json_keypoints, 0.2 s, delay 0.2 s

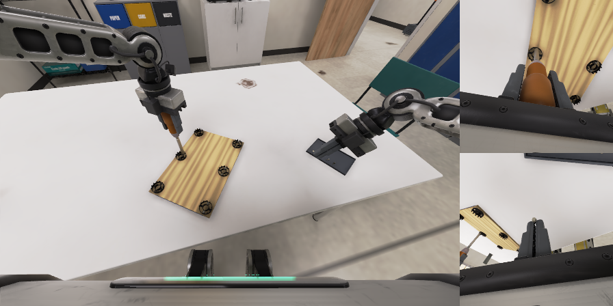R 410 -282 83, -2 54 -84, -53 -72 -45, 2. L 467 174 145, -1 0 -100, -39 -92 0, 37. Base. Head 0 52. Camera 115 0 465, 62 0 -79, 0 -100 0
{"right": {"points": [411.9, -346.4, 183.9, 415.5, -274.1, 87.6, 404.0, -289.6, 77.9]}, "left": {"points": [467.8, 174.2, 264.8, 455.4, 148.3, 144.9, 477.7, 200.3, 144.7]}, "base": [0.0, 0.0, 0.000], "head": [-0.002, 0.908]}

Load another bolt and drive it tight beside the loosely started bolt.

{"right": {"points": [417.7, -296.2, 178.1, 402.7, -211.7, 93.6, 406.3, -226.4, 80.5]}, "left": {"points": [468.9, 173.6, 263.8, 458.3, 152.3, 143.9, 476.7, 195.3, 143.7]}, "head": [0.000, 0.906]}
